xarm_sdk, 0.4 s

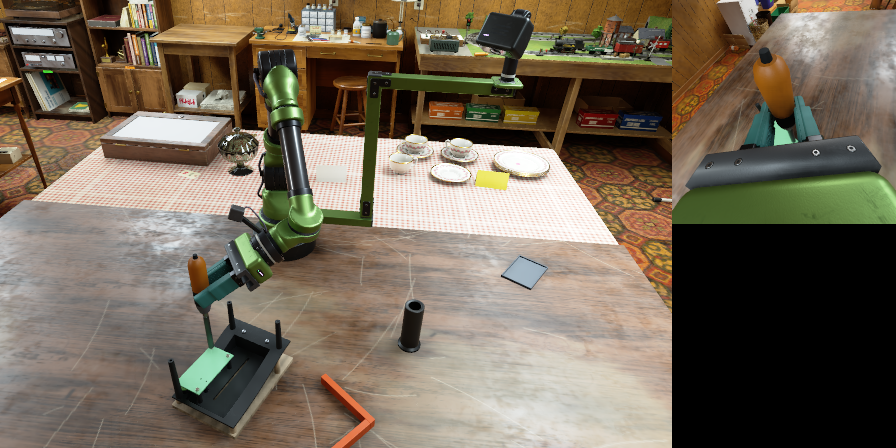R 434 -56 956, 45 -77 -45, -87 -49 -2, 30. Camera 1036 231 1515, -83 -7 -55, -10 99 2
arm.set_servo_cartesian([434.5, -56.0, 955.5, -177.4, -63.0, -62.9])
arm.set_gripper_position(272)

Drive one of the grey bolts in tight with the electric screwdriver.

arm.set_servo_cartesian([434.1, -58.0, 958.2, -179.3, -62.7, -61.3])
arm.set_gripper_position(1)
